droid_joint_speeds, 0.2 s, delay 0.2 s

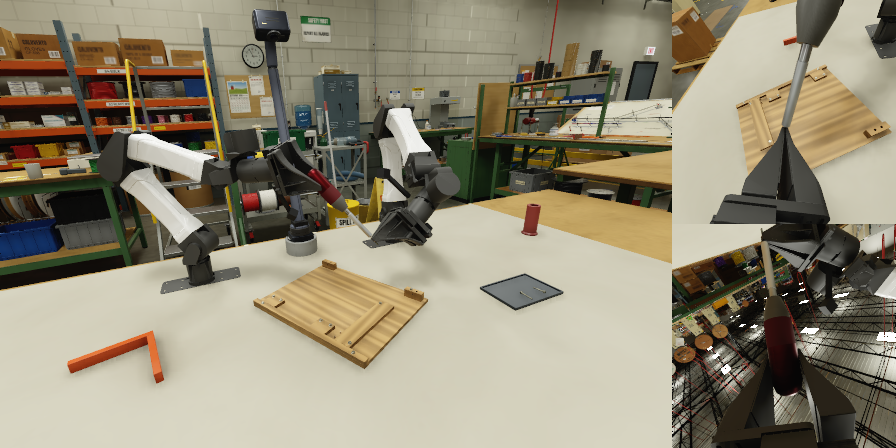R joints 62 -37 148 -26 109 12, 267 -13 1026, 73 68 10, -68 70 23, 35. L joints 11 -11 138 20 41 104, 323 92 903, 22 -80 -55, -92 1 -38, 1. Camera 891 -222 1161, -88 34 -33, 38 93 -5

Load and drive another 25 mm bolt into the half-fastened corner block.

[0.00, 0.00, 0.00, 0.00, 0.00, 0.00, 0.67, 0.00, 0.00, 0.00, 0.01, 0.03, 0.01, 0.79]
